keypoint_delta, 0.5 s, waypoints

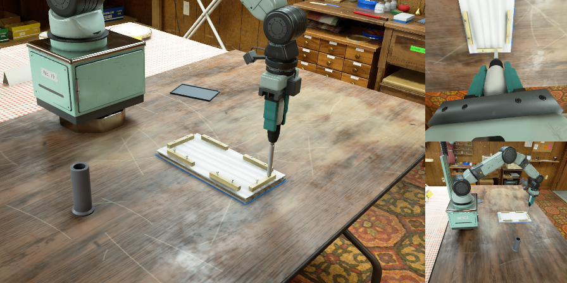R 165 482 1044, 0 100 0, 56 0 83, 35. Camera 655, 2 46 89, 100 -5 0

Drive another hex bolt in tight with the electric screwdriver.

R499506501504500510493501493
